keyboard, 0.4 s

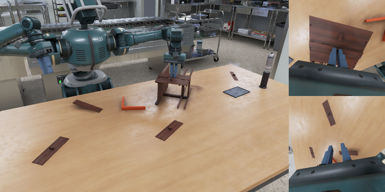R -433 348 939, 26 93 -26, -84 35 41, 26. L 161 448 1147, 0 100 -1, -95 0 31, 7. Base. Camera 621, 0 45 89, 100 0 0

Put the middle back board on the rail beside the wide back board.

L> d1 f3 x7
